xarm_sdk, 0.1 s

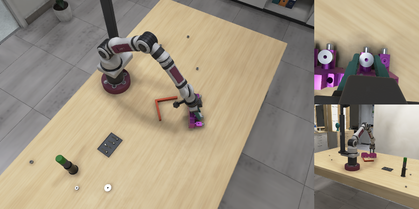R 529 31 49, 33 18 -93, 49 -87 0, 31. Camera 629 -577 1158, -25 43 -87, 86 51 0
arm.set_servo_cartesian([529.0, 31.2, 49.0, 179.9, -22.1, 29.4])
arm.set_gripper_position(326)

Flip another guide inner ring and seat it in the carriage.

arm.set_servo_cartesian([529.8, 31.2, 45.5, 179.9, -22.1, 29.5])
arm.set_gripper_position(220)
